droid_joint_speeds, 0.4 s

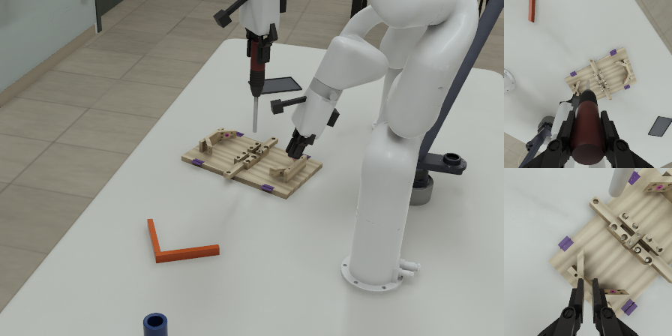R joints -15 -20 83 155 23 13 22, 282 18 93, 33 17 -93, 45 -90 0, 11. L joints 3 -13 34 110 7 81 79, 379 46 338, 0 0 -100, 69 -72 0, 34. Camera 65 1464 896, 19 -84 -51, -97 -24 4

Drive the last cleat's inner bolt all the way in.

[0.00, 0.00, 0.00, 0.00, 0.00, 0.00, 0.00, 0.88, 0.13, 0.50, 0.30, -0.24, -0.29, -0.17, 0.51, 1.00]
